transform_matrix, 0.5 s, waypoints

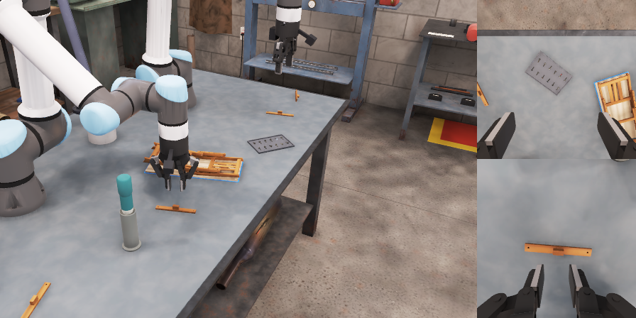R 485 -236 100, -1 -1 -100, -91 -41 1, 28. L 594 244 313, 0 0 -100, 0 -100 0, 85. Camera 1077 -1069 772, -38 78 -51, 89 45 3
right matrix: 0.412 -0.911 -0.007 0.485 -0.911 -0.412 -0.005 -0.236 0.002 0.008 -1.000 0.100; gripper: 0.028
left matrix: 1.000 0.000 -0.003 0.594 0.000 -1.000 0.001 0.244 -0.003 -0.001 -1.000 0.313; gripper: 0.085

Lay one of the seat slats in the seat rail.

right matrix: 0.331 -0.943 -0.007 0.479 -0.943 -0.331 -0.005 -0.232 0.002 0.008 -1.000 0.032
left matrix: 1.000 0.000 -0.004 0.595 0.000 -1.000 0.001 0.244 -0.004 -0.001 -1.000 0.313
